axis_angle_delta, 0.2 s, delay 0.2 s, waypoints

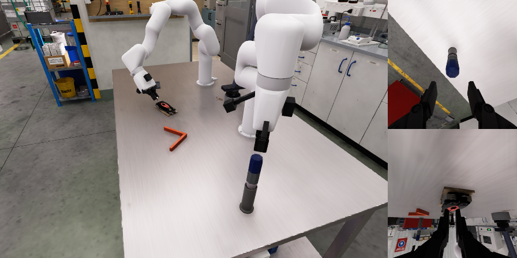R 472 -88 72, -41 53 -74, -79 -62 0, 11. L 303 728 296, 0 0 -100, -58 -82 0, 54. Camera 621 1123 645, -26 -79 -56, -95 31 0

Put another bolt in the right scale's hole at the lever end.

right position: -0.2 -0.1 -1.0; rotation: 0.08 0.10 -0.99 0.4; gripper: 0.0
left position: 0.0 0.0 0.0; rotation: -0.98 -0.19 -0.01 0.3
